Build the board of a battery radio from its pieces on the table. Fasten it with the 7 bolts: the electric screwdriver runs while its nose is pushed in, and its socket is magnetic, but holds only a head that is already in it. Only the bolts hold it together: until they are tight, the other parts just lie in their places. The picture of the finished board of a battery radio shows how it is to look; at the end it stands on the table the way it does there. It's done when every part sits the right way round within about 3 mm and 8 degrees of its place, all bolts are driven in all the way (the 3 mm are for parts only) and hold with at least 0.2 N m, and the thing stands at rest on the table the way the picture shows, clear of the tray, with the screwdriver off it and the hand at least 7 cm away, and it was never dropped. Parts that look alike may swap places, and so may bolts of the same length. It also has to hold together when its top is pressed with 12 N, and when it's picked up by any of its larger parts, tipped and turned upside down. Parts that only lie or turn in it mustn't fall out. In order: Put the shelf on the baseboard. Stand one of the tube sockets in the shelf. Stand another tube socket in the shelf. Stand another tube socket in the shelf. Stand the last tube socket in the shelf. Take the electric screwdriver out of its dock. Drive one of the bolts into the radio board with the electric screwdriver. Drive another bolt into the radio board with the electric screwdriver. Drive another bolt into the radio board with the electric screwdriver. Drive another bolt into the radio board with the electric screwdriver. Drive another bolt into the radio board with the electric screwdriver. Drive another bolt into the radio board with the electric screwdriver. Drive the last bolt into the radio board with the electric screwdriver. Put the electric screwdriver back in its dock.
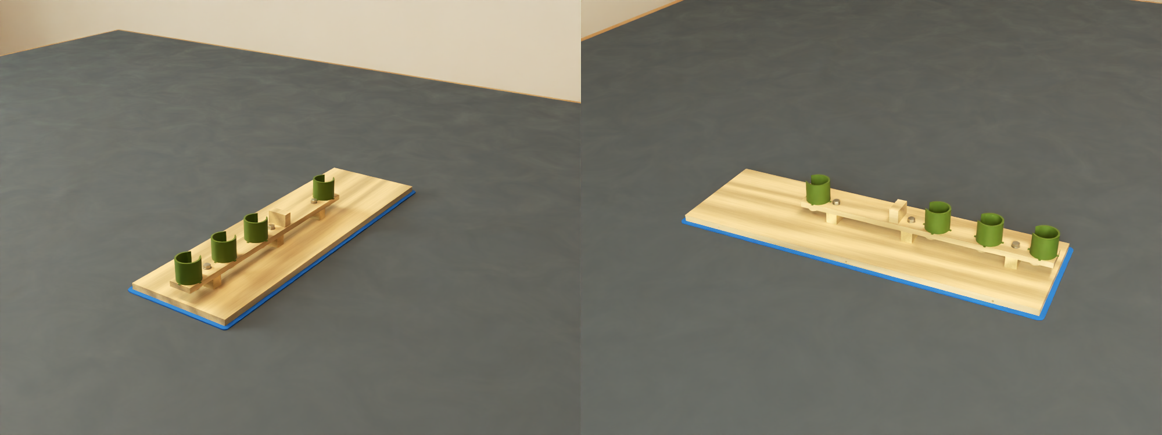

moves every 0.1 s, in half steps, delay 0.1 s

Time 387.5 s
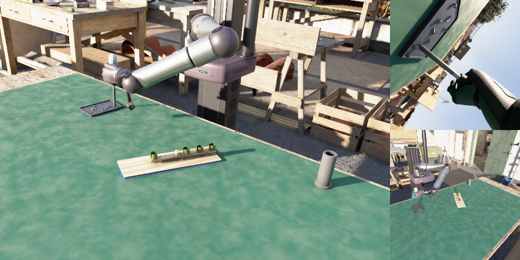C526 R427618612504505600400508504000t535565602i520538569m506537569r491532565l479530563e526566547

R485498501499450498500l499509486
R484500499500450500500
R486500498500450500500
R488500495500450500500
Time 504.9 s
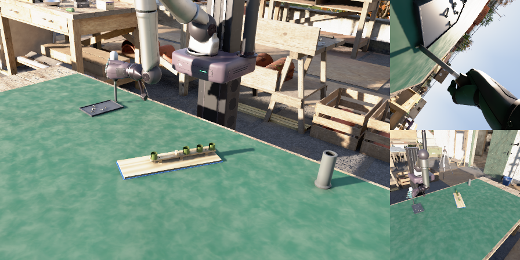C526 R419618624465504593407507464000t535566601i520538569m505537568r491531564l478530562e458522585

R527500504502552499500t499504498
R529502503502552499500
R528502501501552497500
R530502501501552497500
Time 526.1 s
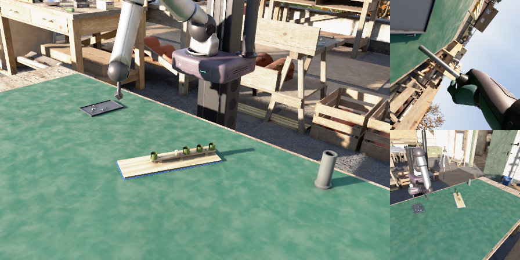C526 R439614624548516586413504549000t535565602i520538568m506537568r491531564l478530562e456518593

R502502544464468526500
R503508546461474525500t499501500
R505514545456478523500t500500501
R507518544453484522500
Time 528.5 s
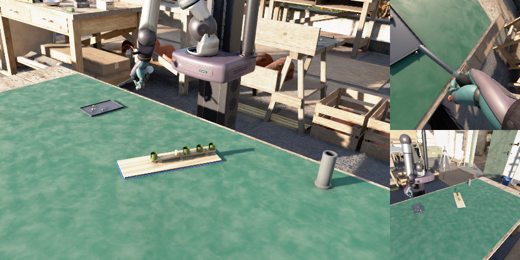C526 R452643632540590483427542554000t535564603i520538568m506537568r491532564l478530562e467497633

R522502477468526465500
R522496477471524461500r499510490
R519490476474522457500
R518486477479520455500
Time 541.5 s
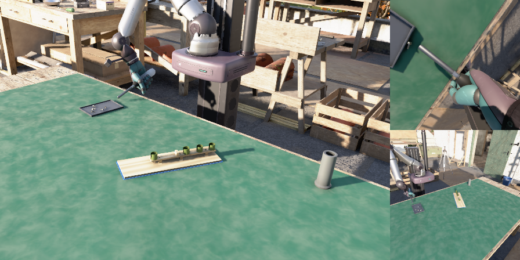C526 R458640624573544448489583554000t535564602i520538568m505537568r491532564l478530562e456518674

hold
Ri502508487
Rm499508488
hold
Rt500501499
hold
hold
hold
Rt499501500m500508488
hold
hold
hold
Ri501508488r500510490
hold
hold
hold
hold
Rr499510491
hold
hold
hold
Rr498510491
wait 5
Rl500509487
hold
hold
hold
hold
Rr499510491
R502498499503498501500
R501492502505496504500
R499488503509494509500
R497486508514488518500m501508488
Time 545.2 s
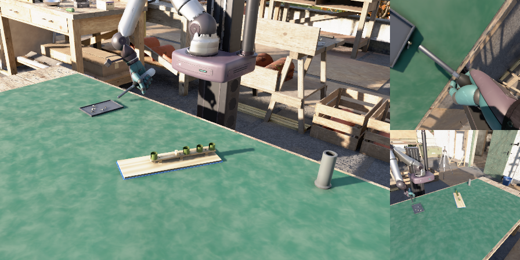C526 R458640624573545449488582555000t535564603i520538568m505537568r491532564l478530562e456518673

R497492511519482524500
R494496514525476530500
R493498517528474533500m500508488
R490498519529474535500
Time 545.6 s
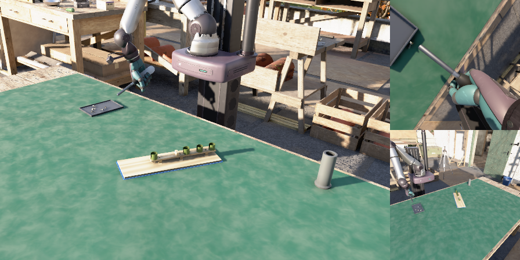C526 R458639626572558461473574561000t535564603i520538568m506537568r491532564l478530561e458512667

R490498519527472535500
R486500521526472536500
R483502520524470537500
R479504520520470539500r500510491
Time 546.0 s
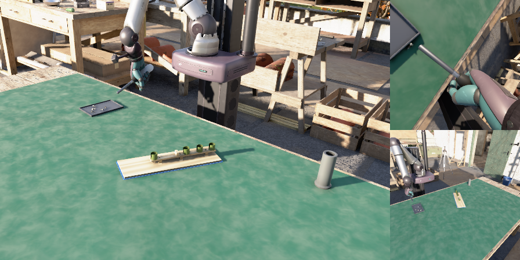C526 R455640630564575481452558565000t535564603i520538568m506537568r491532564l478530561e460505656

R478504518517470541500
R473504518512468541500m499508488
R470504520509466538500i500508488
R463502519506462533500
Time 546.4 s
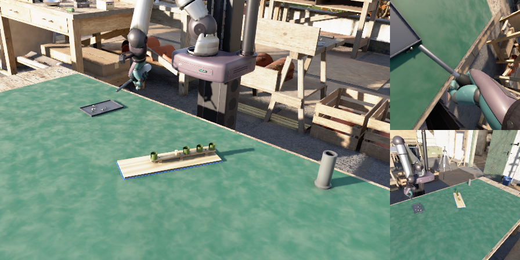C526 R451642634548587497431540560000t535564603i520538568m505537568r491532564l478530561e462501645

R456498518504458525500r499510491
R453488518509456513500l501509488
R452480516515456503500t499502499
R454470515525458496500i501508488
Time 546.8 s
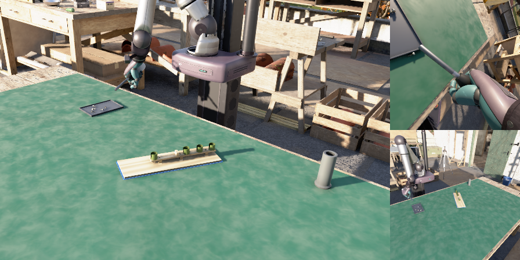C526 R444642637537592509415530544000t535564603i519538568m505537568r491532564l478530561e463500641

R459464512530462493500
R462460509537466492500t499502498r498510491
R466460504541470492500e501500477
R470458499544472493500t499503498
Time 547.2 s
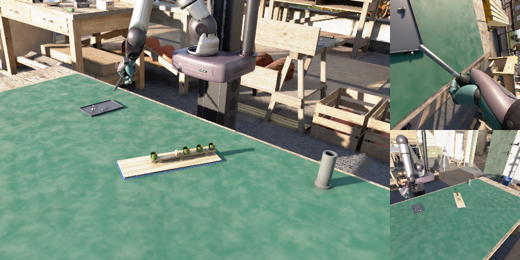C526 R437637640536588531409527531000t535565602i520538568m505537568r491532564l478530561e464499638

R473456496544474493500i502508488m500508488
R475456490545474495500
R475456486546476497500l500509488
R475458482546476499500t499501500
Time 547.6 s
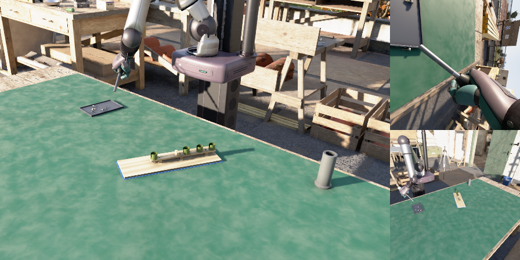C526 R433630640533576556406524523000t535565602i520538568m505537568r491532564l478530561e463500633

R476458479546478499500
R477460473547478500500
R480462470546480501500
R483464466547480503500
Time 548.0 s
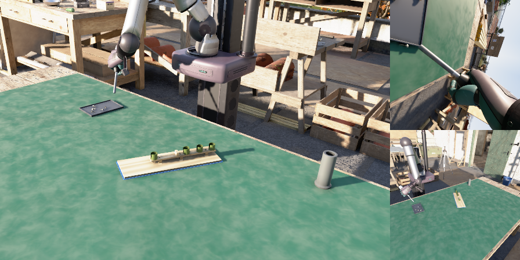C526 R428623638526559576404520517000t535564602i520538568m505537568r491532564l478530561e460502625

R483468464547480505500
R487470462547480505500
R488472459548480507500
R491476457547480507500r499510491
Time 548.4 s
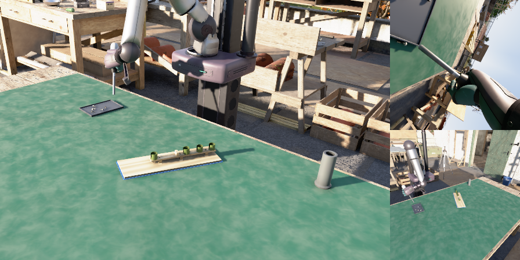C526 R425618633516538591402515511000t535564602i520538568m505537568r491532564l478530561e456507615

R494482454547480507500
R497488454544480507500i501508488
R498496456541482506500
R500504466532488506500m500508487
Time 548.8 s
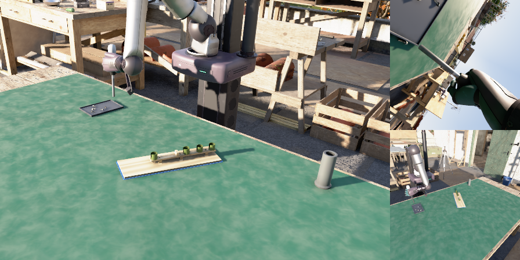C526 R424614626505515599401509504000t535564602i520538568m505537568r491532564l478530561e453515603

R501512479521492505500
R502510490
hold
hold
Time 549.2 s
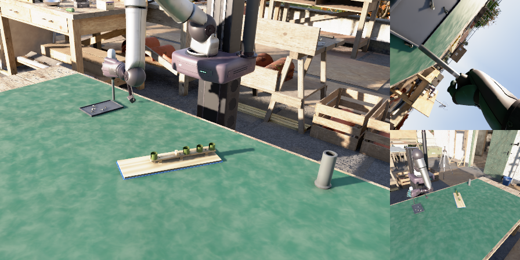C526 R423615622501503600400507500000t535564602i520538568m506536568r491532564l478530561e451523594

hold
R501500502497500499500m500508488
hold
hold
R501498502
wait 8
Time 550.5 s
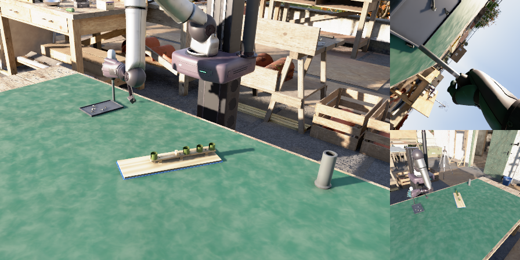C526 R423615622500503600400507500000t535564602i520538568m505537568r491532564l478530561e451523594

hold
hold
Rr500511491
hold
hold
hold
Rr499510491
hold
Rr498510491
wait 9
Rm499509489
hold
hold
hold
hold
hold
Rm500508488
hold
hold
hold
hold
hold
hold
hold
Ri500508488
Rm500508488
hold
hold
Ri501508488
Rl500509489
Rt499502499
hold
Rt499502498
Ri502508488
Rl500509488
Rt499502499
Rt499501500
R505500504t500501500
R507500510
R509502513
R510502515
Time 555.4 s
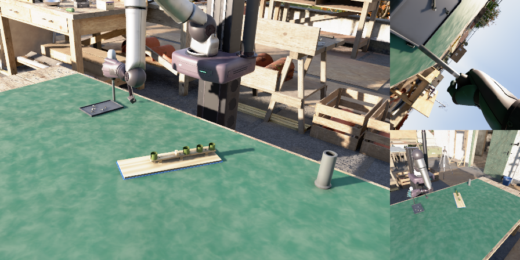C526 R424615622500503600400507500000t535564602i520538568m505537568r491532564l478531562e451523594

R508502512
R506502508
R502504504
R501504502
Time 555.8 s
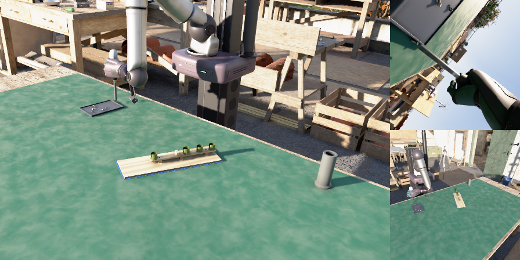C526 R425616624500503600400507500000t535564602i520538568m505537568r491532564l478531562e450523594

hold
hold
Ri501508488
hold
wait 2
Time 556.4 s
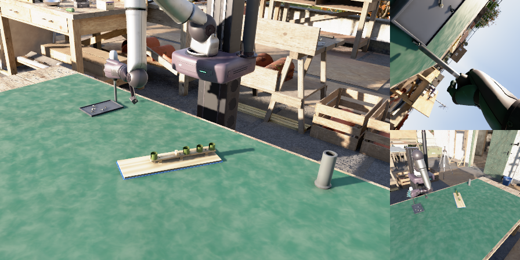C526 R425617624500503600400507500000t535564602i520538568m505537568r491532564l478531561e450524594

hold
Rt499502499l501509487
Rt498502499r500511491
hold
Rt499501499
hold
hold
Rr498510491
Rl500509488
hold
hold
hold
hold
hold
hold
hold
Ri500508488
hold
hold
hold
Rt499502499
Ri501508488
hold
hold
Rt499502499
hold
Rt499503499i502508488
hold
Rm500508487
Rt499501499
hold
hold
hold
hold
Rm500508488
hold
hold
Ri501508488
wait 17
R502500504r499510491
R502502504
R502504504
hold
R501502502
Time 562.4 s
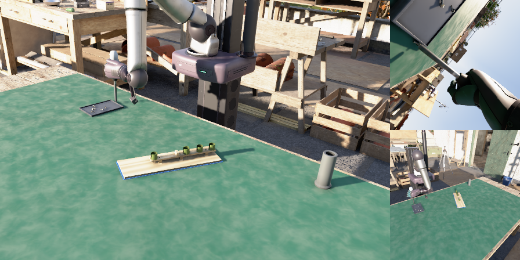C526 R425617624500503600400507500000t535564602i520538568m506536568r491532564l478530561e450524594

R501502502
R501502502
R501502502i500508488
R501502502
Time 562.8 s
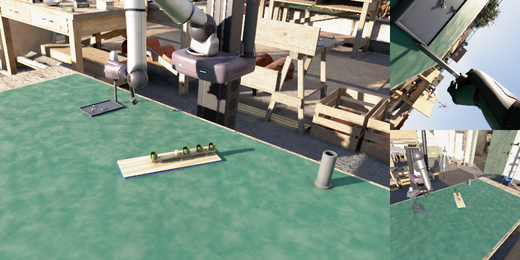C526 R425618624500503600400507500000t535564602i520538568m506536568r491532564l478530561e450525594

R501502502m499509489
R501502502
Ri501508488
hold
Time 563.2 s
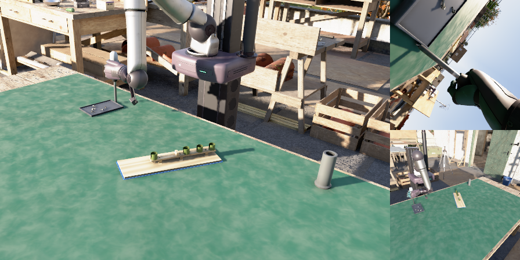C526 R425618624501504600400507500000t535564602i519538568m505537568r491532564l478530561e450525594

R501498502t500502499
R501498502500500500500
Rt499503499m500508488
Ri502508488
